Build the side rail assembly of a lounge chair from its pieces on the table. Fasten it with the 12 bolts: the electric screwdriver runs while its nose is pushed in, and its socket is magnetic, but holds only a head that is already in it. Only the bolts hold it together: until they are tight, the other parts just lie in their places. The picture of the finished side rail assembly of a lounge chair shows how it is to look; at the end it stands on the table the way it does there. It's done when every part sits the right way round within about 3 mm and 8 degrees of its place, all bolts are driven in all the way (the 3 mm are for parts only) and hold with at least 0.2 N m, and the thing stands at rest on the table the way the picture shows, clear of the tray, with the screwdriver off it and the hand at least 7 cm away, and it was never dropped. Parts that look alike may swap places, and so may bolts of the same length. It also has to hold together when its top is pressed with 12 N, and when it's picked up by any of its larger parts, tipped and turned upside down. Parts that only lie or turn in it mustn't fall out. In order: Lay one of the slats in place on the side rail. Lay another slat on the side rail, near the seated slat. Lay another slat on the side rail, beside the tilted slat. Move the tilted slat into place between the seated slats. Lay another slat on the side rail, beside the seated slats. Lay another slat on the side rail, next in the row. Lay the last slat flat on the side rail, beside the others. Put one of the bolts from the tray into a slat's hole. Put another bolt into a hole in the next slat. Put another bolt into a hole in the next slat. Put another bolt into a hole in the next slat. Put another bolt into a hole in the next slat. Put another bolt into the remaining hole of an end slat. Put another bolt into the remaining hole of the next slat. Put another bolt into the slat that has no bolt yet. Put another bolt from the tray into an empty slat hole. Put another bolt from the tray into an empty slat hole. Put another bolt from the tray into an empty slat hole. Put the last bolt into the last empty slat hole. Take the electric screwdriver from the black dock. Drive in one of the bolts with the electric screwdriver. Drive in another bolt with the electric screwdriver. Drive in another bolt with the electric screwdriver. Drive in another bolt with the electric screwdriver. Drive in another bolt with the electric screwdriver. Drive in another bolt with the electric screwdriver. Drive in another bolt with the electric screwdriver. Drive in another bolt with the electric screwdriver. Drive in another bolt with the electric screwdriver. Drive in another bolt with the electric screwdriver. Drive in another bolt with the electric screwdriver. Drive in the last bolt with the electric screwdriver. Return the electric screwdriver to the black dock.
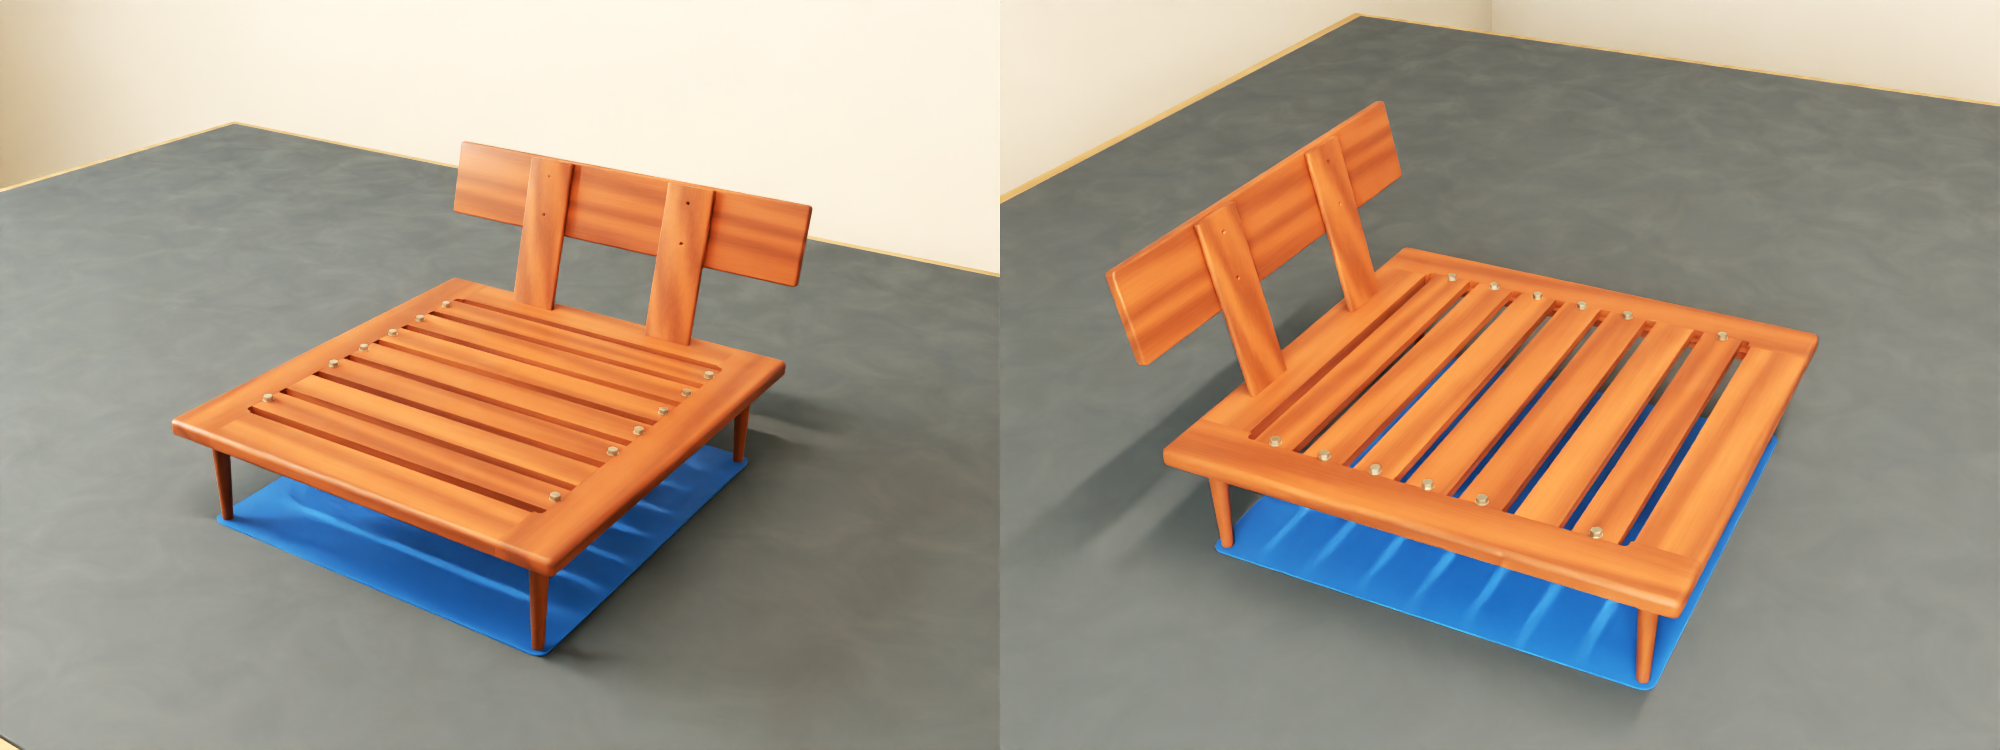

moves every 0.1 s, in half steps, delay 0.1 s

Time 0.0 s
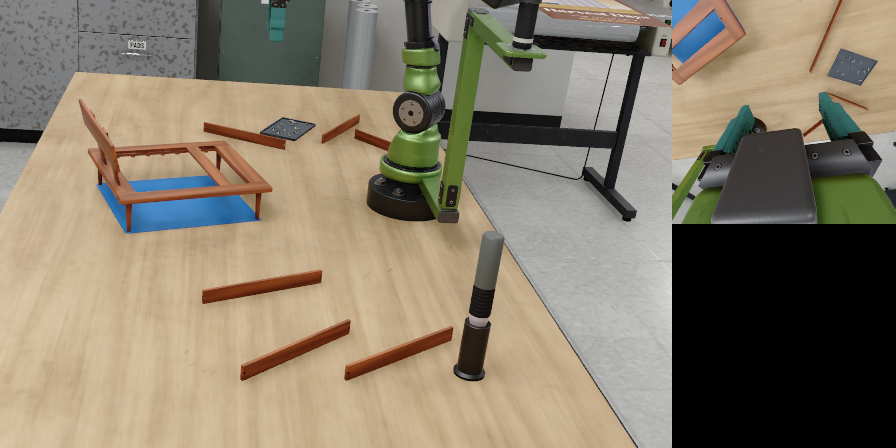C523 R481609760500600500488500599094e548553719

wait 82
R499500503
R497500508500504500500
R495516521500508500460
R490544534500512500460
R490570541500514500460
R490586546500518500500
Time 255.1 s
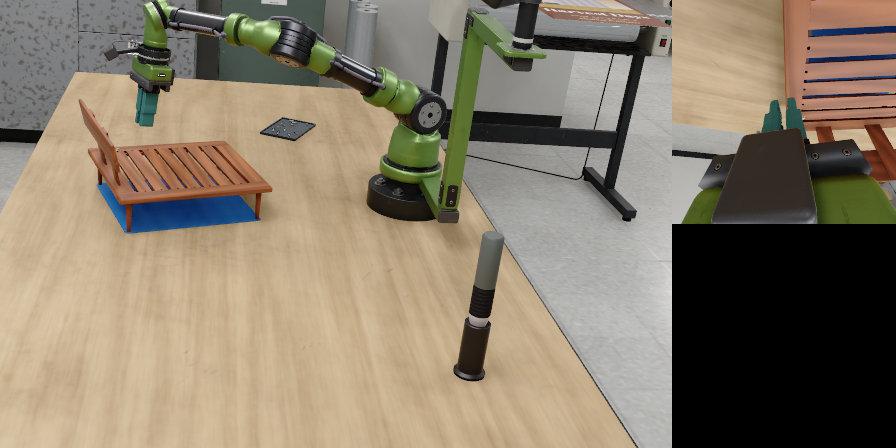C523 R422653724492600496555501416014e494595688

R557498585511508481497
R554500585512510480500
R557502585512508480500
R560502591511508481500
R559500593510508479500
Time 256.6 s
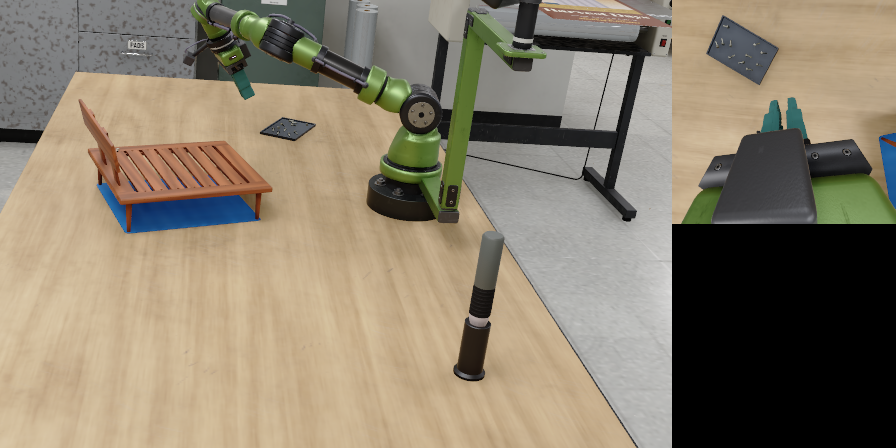C523 R471654795548586517533500406012e487604723

R558510587508508480500
R559512585506508481500
R557516581506506481500
R553522578506506481500
R547528570505506484500
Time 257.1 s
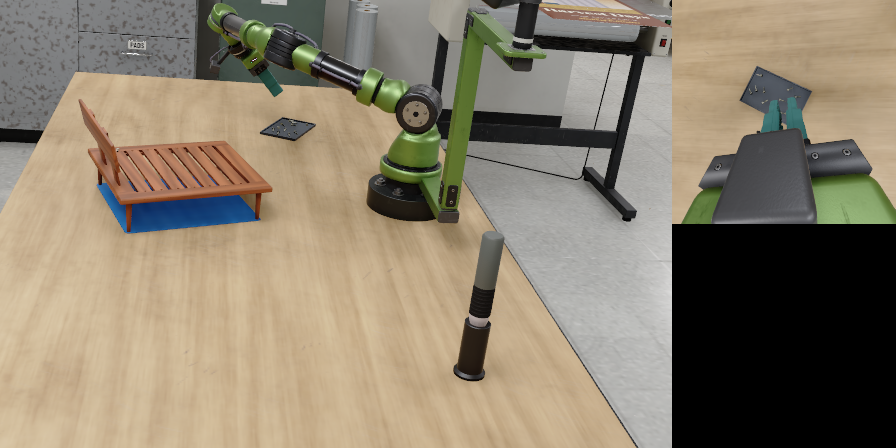C523 R486657818564575518527500404012e490614743

R541530558504506487500
R532528540503504489500
R520522526503502492500
R509514513
hold
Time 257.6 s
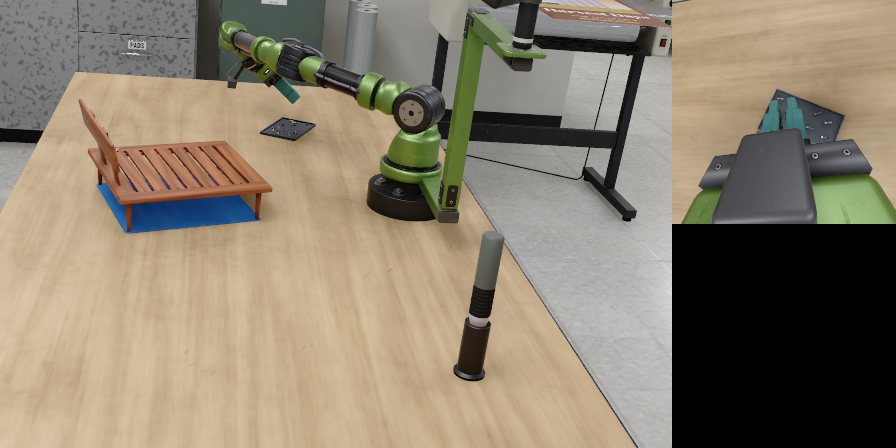C523 R495664829573567517522500403012e495623754

R501502502
hold
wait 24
R500500500500500500503
R500508500
R498522501
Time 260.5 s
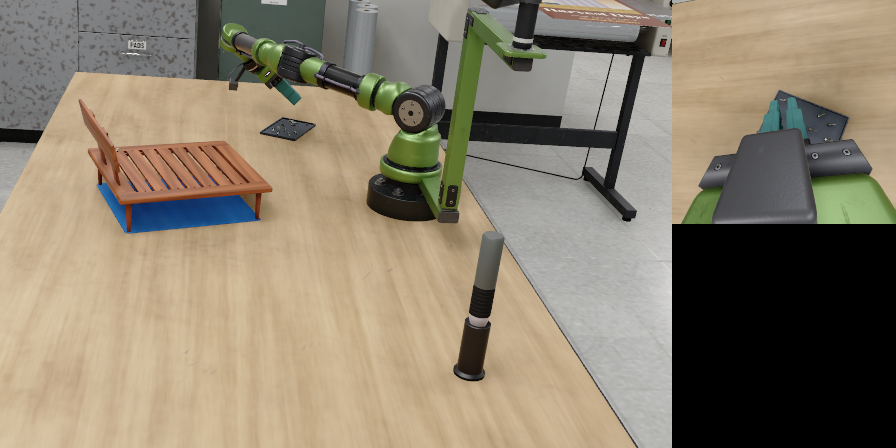C523 R495665830573567517523500403012e495623754

R500538500500502500500
R504552498500504500495
R504552498
R500540500
R496526502
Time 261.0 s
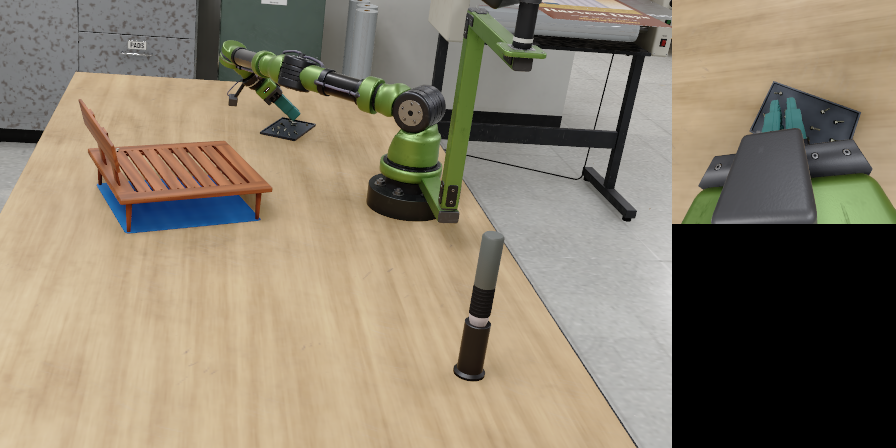C523 R496677830573567516521500402010e495629756

R499518503
R501512502
hold
hold
hold
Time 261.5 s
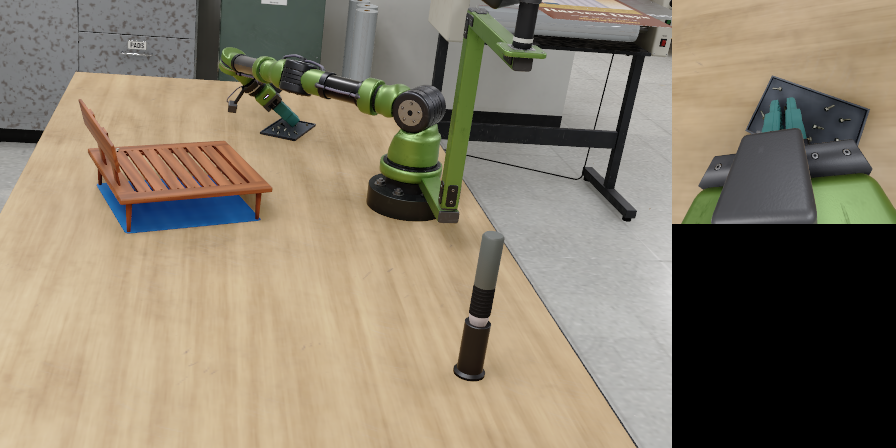C523 R496680830573567516521500402010e496631757

hold
hold
hold
R500500500500500500490
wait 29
R500494500
R500480500
R491462491500498504500
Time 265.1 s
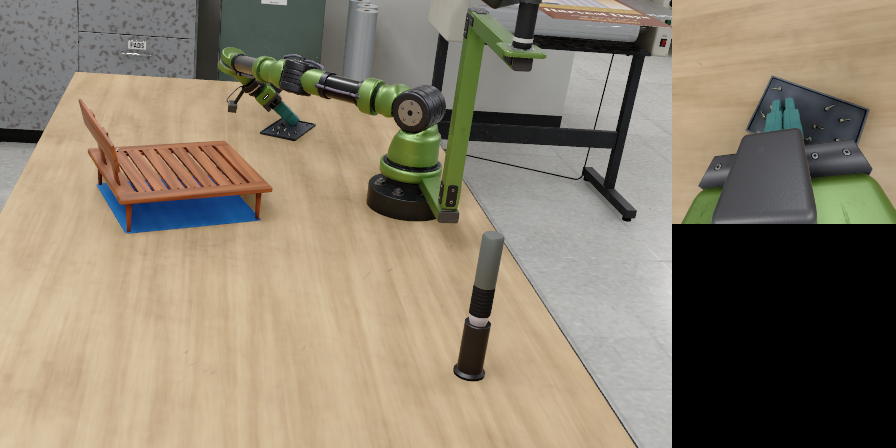C523 R496679830573567516521500402006e496630757

R477444472498496510500
R462438448497494515500e464442429
R453444430494492519500
R447454419495492521500
R447464415495492521500
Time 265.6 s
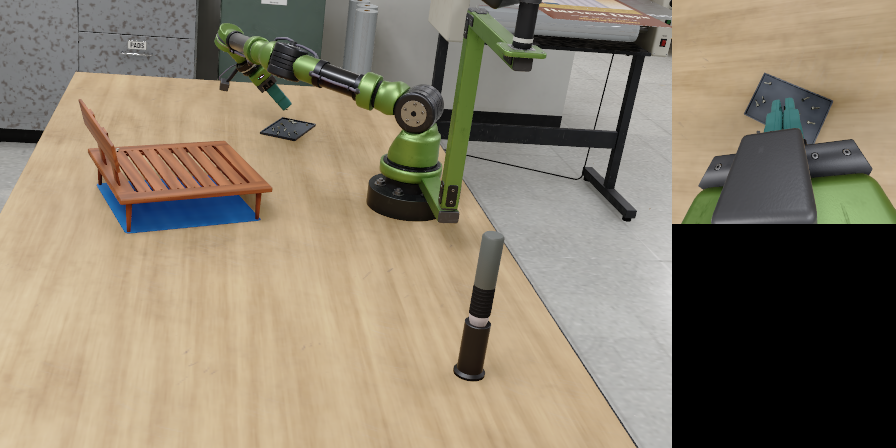C523 R487664818563576517526500404006e488614738

R447470415492492520500
R446474415490492521500
R443476415491492522500
R443480410493490522500
R443482406491490522500e508466428
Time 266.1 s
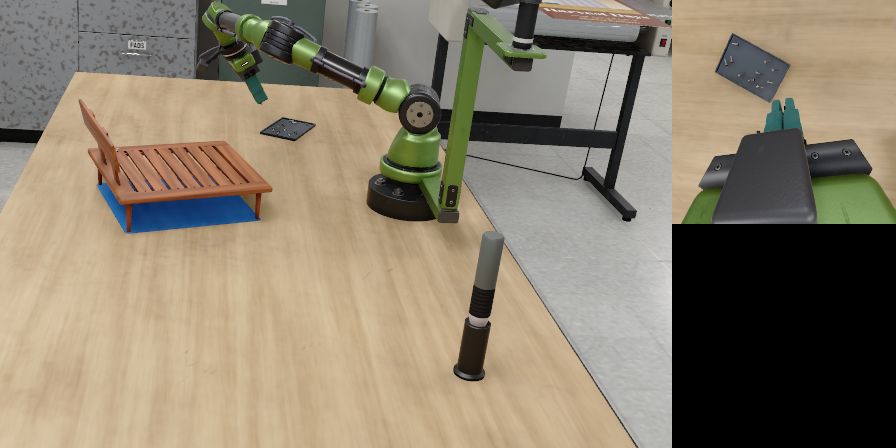C523 R472657794544588517534501406006e488600717

R438482406491492522500
R437482407490492521500
R439486407489490522500
R439492407489490522500
R437492407489490522500
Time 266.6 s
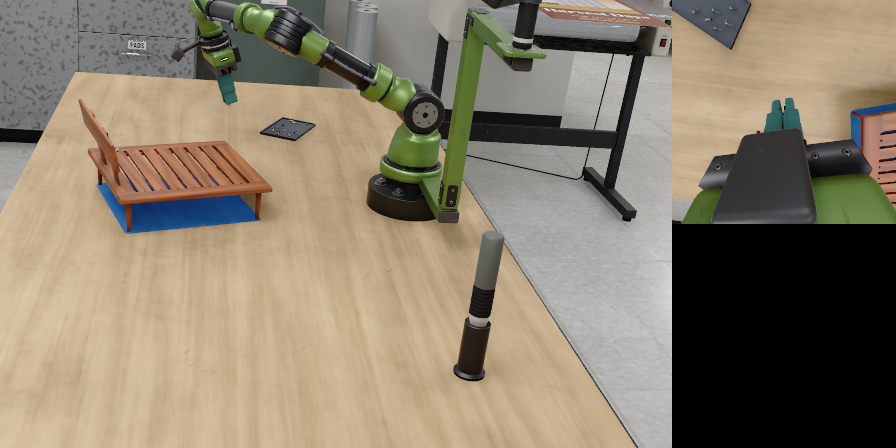C523 R455653769523597512543501410006e492593701

R436492405489490522500
R438494404489492522500
R438494404489492522500
R439496403489490522500e512500462
R440500405488490520500
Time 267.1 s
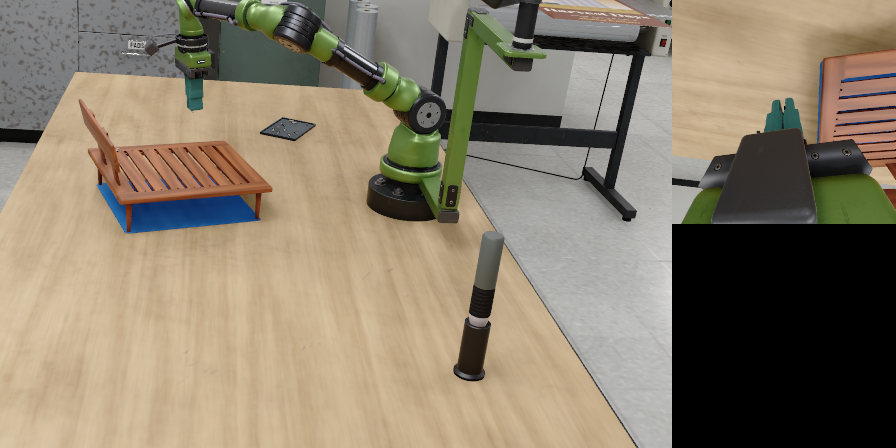C523 R438651742503600503550501414006e496590690

R441502407488492520500
R442504408488492520500
R443512410489490517500
R449520418489492517500
R462530439489494514500
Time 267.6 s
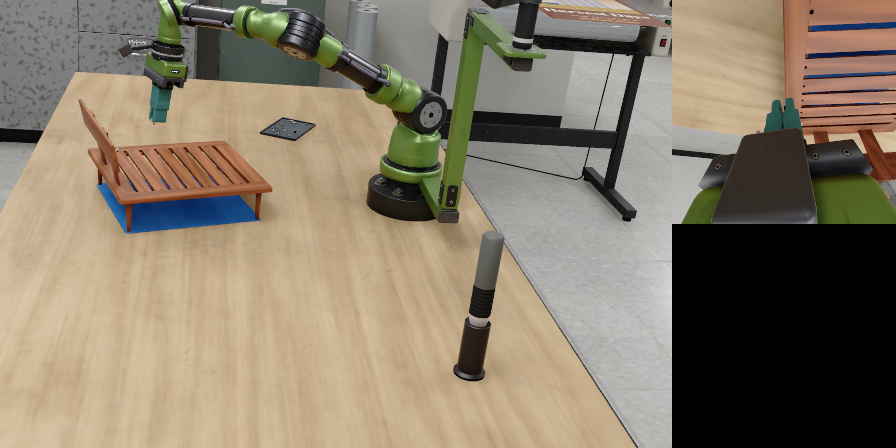C523 R422653717486599491558501418006e497593684

R476536461494496510500
R491534482496498506500
R500524496
R501512502
hold
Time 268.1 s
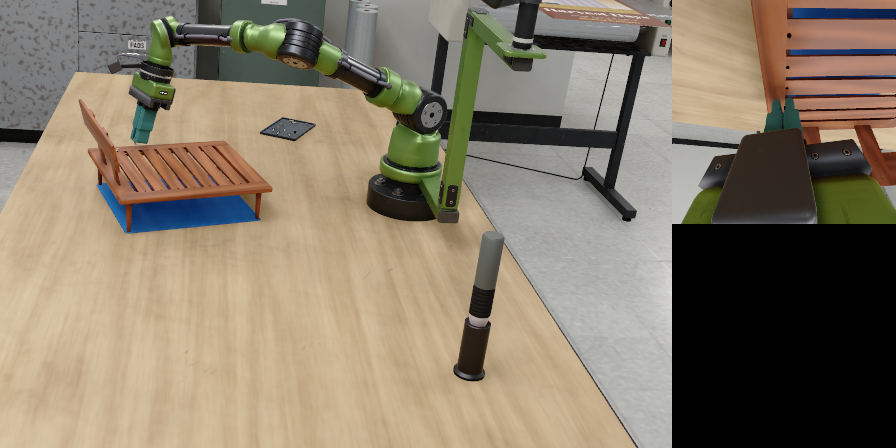C523 R417660710480597486559501420006e497595681

hold
hold
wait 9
R497502495
R495504489
R493504490
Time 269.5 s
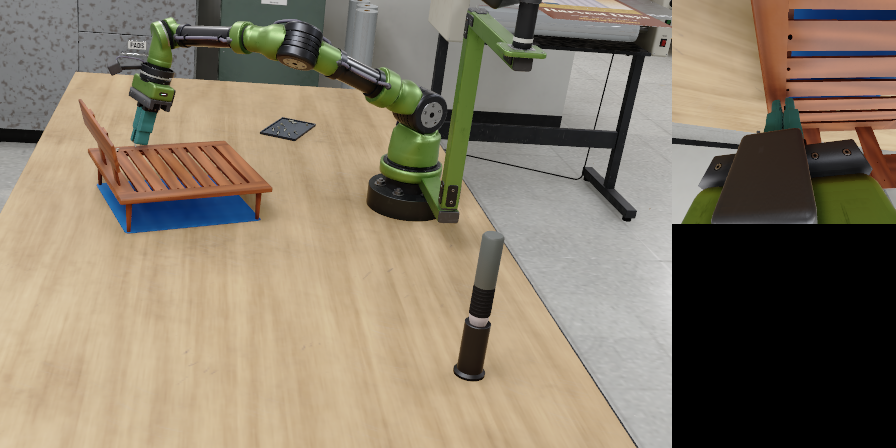C523 R417661709480597486559501420006e497596681

R494504496
R496504497
R499504498
hold
R500502500
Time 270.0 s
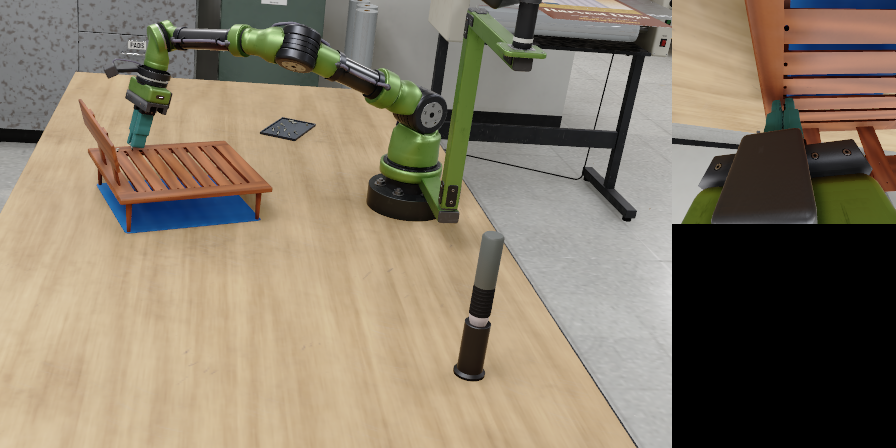C523 R416662708480597486559501420006e496597681

R500504500
R500504500e496510497
R500504500
R500504500
hold
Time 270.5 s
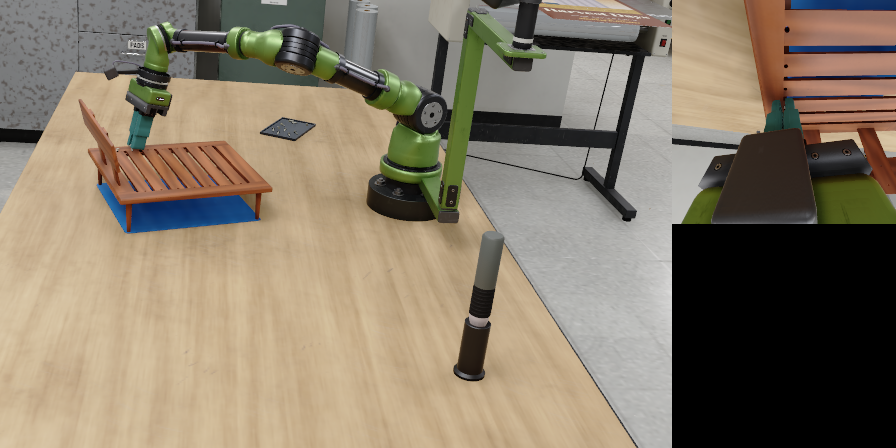C523 R416663708480597486559501420006e496598680

hold
hold
hold
hold
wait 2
R503500501
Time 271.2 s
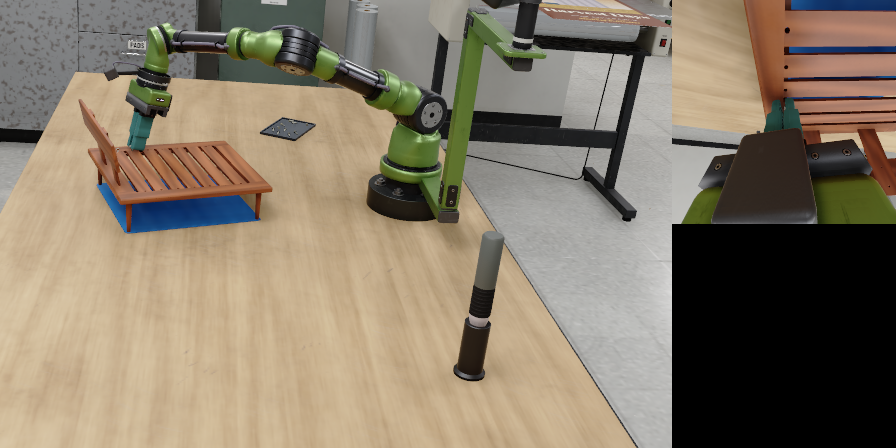C523 R416663708480597486559501420006e496598680

hold
hold
R501500502501498497514
R501500502499498498505
R501500502500500500500
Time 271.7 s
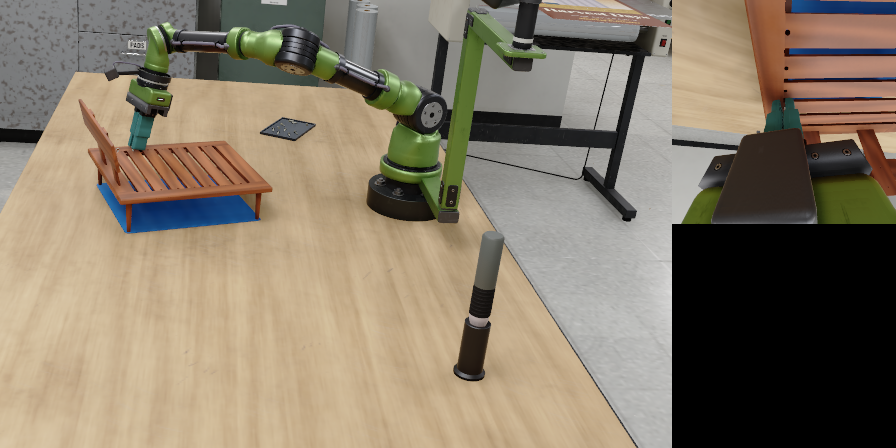C523 R417663709481597486560500420006e496598681

R500500500
hold
hold
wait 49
R501494502
R499480503500502500500
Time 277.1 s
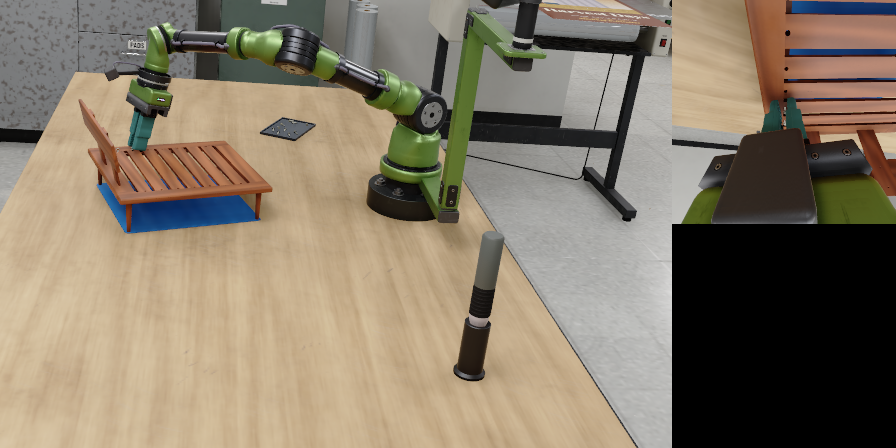C523 R417663709481597486560501420011e496598681

R504466512502506499500
R518462531503514496500
R534466554502520495504
R546474577504526494500
R551482591504530491500
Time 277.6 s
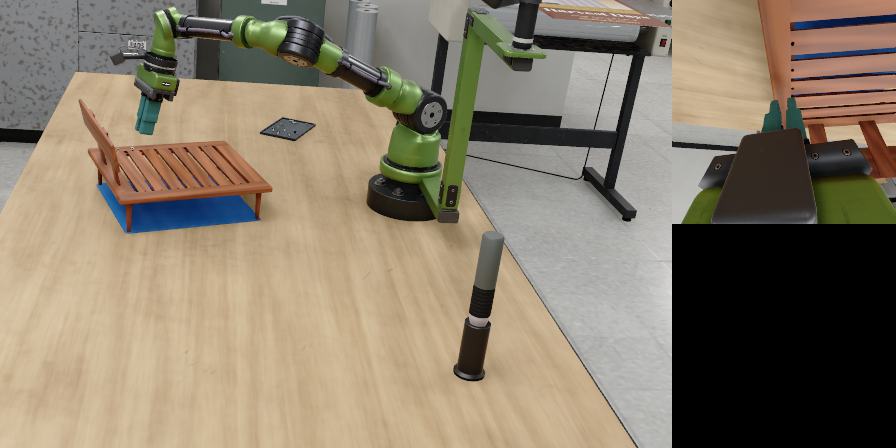C523 R422654717482598490550501413011e498592683

R551488595504530491500
R550492594504532491497e491496522
R549496592502532490500
R551500591502532490500
R553500592502534490500
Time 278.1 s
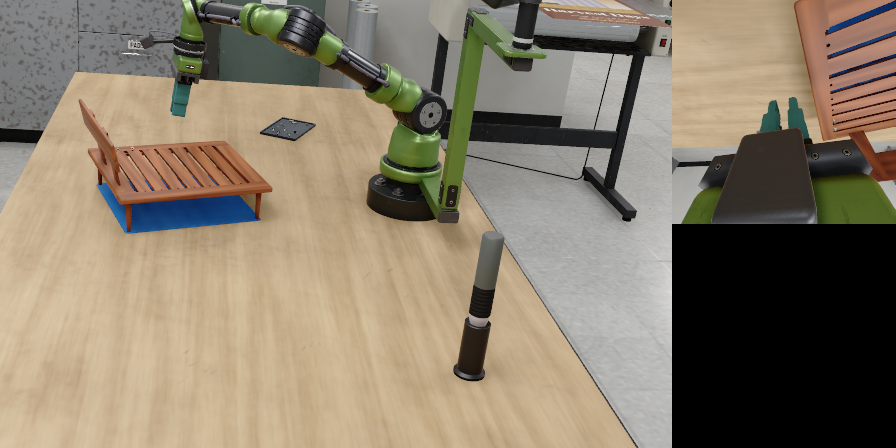C523 R436652743488599497522500403012e496590690

R555500591502534490500
R553500592502534490500
R551504591501534488500e480516548
R552506588499534489500
R554506585499534489500
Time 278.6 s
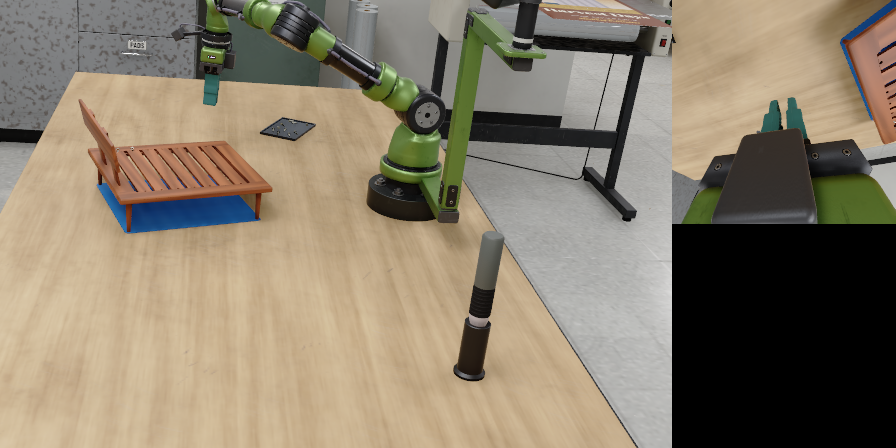C523 R450652768497600501490500400012e492592703

R555504582499534489500
R555504582499534489500
R555506586498534492500
R556510588496534493500
R557514590495532491500
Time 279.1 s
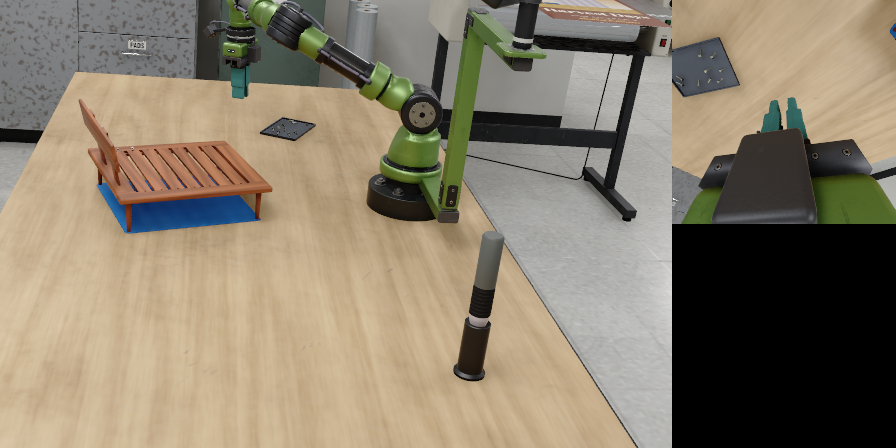C523 R466654791506600498459501409012e490596722

R555516591495532491500
R551518591496532493500
R547522588496532493500
R548526585495530494500
R544528578495528494500
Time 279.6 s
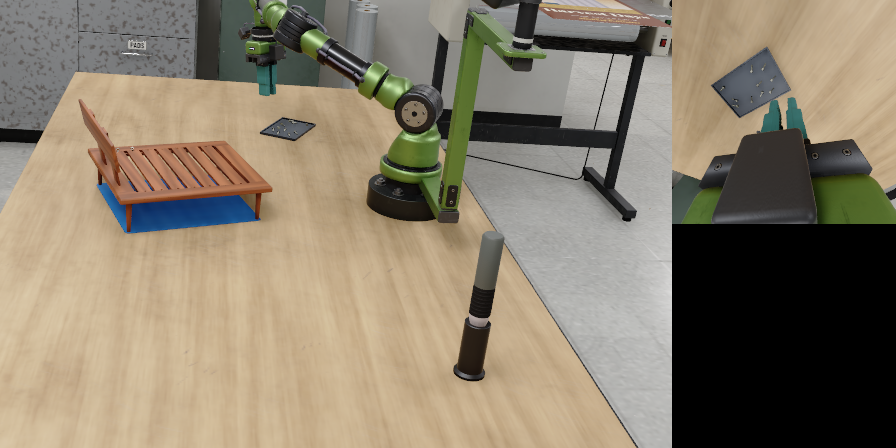C523 R480659815512599490433501426012e496605749

R536530562495524496500
R524530544496518497500
R514526527497510499500
R506518512500506500500
R502508504
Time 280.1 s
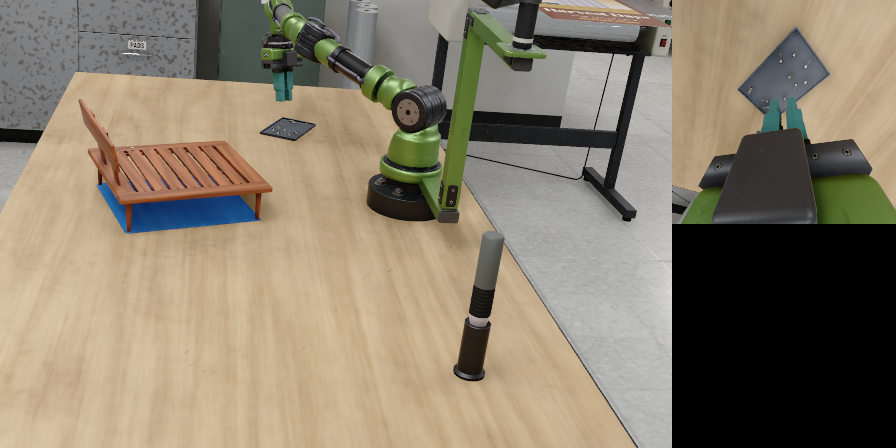C523 R488667828513598483421500438012e504613764

hold
hold
hold
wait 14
R498508501
R497522499500498500500
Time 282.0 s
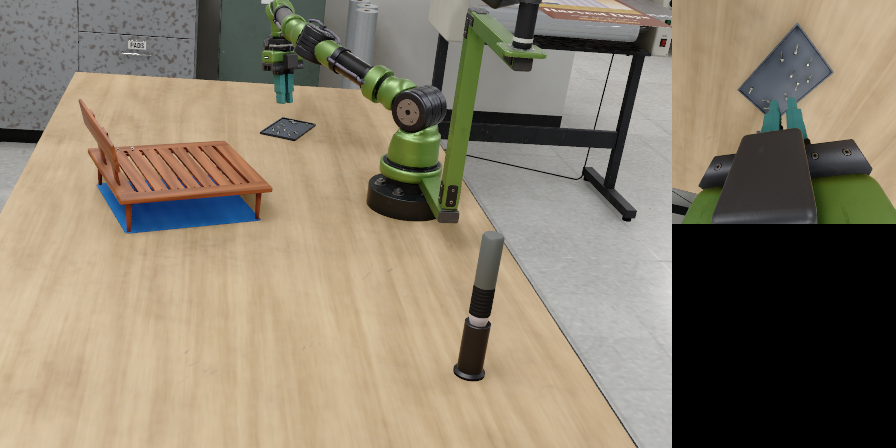C523 R488667828513598484421501439012e503613763

R499536498500496500500
R502546499500494500500e487526493
R502546499500494500500
R502538499
R500528500
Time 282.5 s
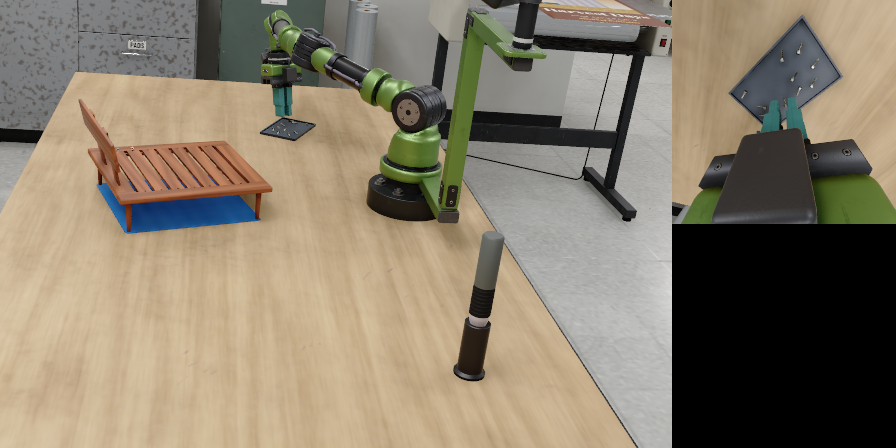C523 R488678828514598484424501436012e501619762

R500522500
R500512500
hold
hold
R500500500
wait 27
R500500500500498500488
